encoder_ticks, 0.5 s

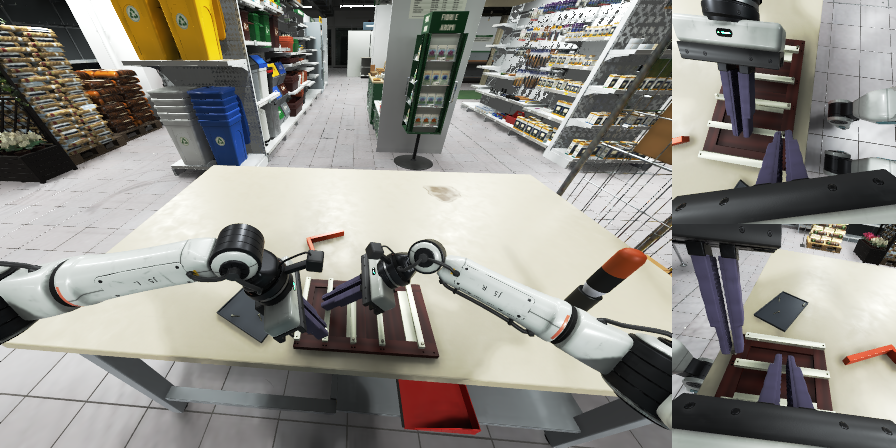R joints 54 30 -68 91 -88 55 -46, 468 46 38, 0 75 -66, 100 1 0, 9. L joints 69 43 -78 122 -105 73 4, 386 55 65, 9 -37 -92, -96 -29 3, 6. Torso joints 298. Base. Head 4 38. Camera 156 6 520, 79 5 -61, 7 -100 0
2666,2391,1275,3086,1048,2671,1526,9,2828,2536,1160,3436,855,2880,2091,6,298,0,0,2048,2093,2480

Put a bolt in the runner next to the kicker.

2665,2390,1273,3083,1047,2672,1526,9,2809,2535,1145,3435,818,2861,2074,0,298,0,0,2048,2093,2480
